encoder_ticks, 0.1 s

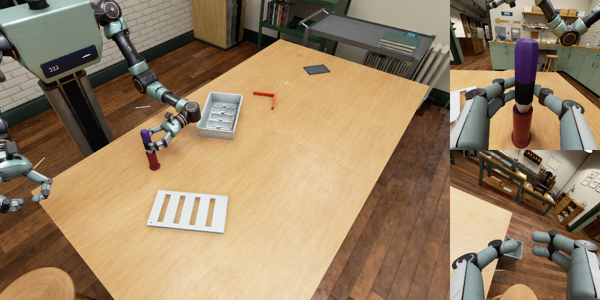R joints 30 29 106 16 -67 74, 701 -400 364, 92 -14 -36, 6 -87 49, 20, tips 0 -19 129, 12 18 131, -12 18 131. L joints 25 1 64 85 -95 -1, 532 17 140, -8 -99 -11, -100 8 0, 24, tips 0 20 146, 12 -21 146, -12 -21 146. Torso joints 689. Base. Camera 1255 -349 877, -45 52 -72, 76 65 -1
2389,2381,3250,2231,1290,2885,20,0,-19,129,12,18,131,-12,18,131,2332,2063,2782,3010,967,2034,24,0,20,146,12,-21,146,-12,-21,146,689,0,0,2048

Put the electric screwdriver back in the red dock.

2389,2382,3251,2231,1291,2886,19,0,-18,129,12,17,131,-12,17,131,2335,2063,2766,3010,968,2022,10,0,-4,135,12,-3,140,-12,-2,139,689,0,0,2048
